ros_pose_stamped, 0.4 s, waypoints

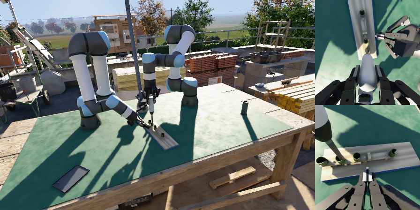R 366 -74 69, 10 67 -73, 99 -4 10, 2. L 305 -14 212, 1 -2 -100, 0 -100 2, 31. Camera 1313 -317 676, -85 29 -43, 35 94 -5
right_pose: {position: {x: 0.3656, y: -0.0738, z: 0.0690}, orientation: {x: -0.661, y: -0.656, z: -0.293, w: 0.217}}
right_gripper: {position: 0.0020}
left_pose: {position: {x: 0.3051, y: -0.0136, z: 0.2124}, orientation: {x: 1.000, y: -0.001, z: 0.006, w: 0.008}}
left_gripper: {position: 0.0314}

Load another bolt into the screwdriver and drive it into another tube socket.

right_pose: {position: {x: 0.3612, y: -0.0490, z: 0.0403}, orientation: {x: -0.637, y: -0.668, z: -0.309, w: 0.231}}
right_gripper: {position: 0.0003}
left_pose: {position: {x: 0.3054, y: -0.0132, z: 0.2088}, orientation: {x: 1.000, y: -0.002, z: 0.007, w: 0.008}}
left_gripper: {position: 0.0218}
